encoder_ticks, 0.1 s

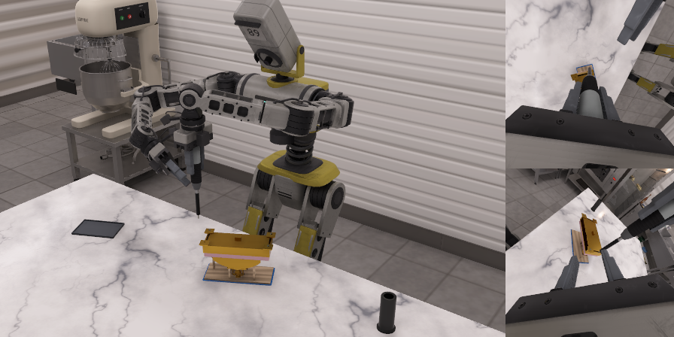R joints 76 54 -86 101 -41 44 -124, 452 -67 234, 3 90 -43, 60 33 73, 42. L joints 102 12 -84 67 -82 102 -31, 510 43 322, 0 0 -100, -100 -5 0, 31. Torso joints 406. Base. Camera 1643 1178 1031, -71 -58 -41, -63 78 -2
2918,2662,1066,3197,1585,2546,633,42,3213,2188,1094,2809,1118,3214,1695,31,406,0,0,2048

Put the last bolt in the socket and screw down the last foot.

2975,2618,1024,3228,1434,2460,658,42,3206,2226,1093,2775,1099,3216,1502,21,406,0,0,2048
